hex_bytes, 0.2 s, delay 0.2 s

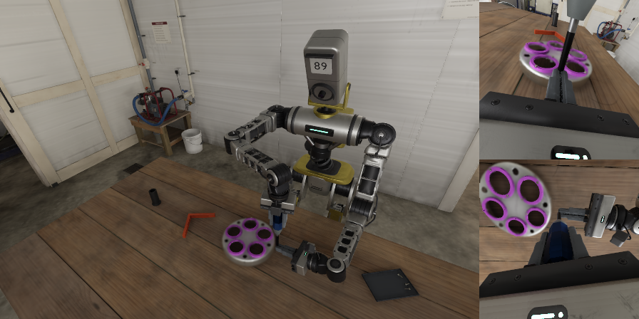R 91 648 588, 0 100 0, 94 0 -33, 33. L 100 785 584, -80 16 57, 58 0 82, 2. Base. Camera 854, -4 54 84, 100 7 0

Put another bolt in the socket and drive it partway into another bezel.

800800800800800800C9D7FF7FC7FF800800800D8F800800800
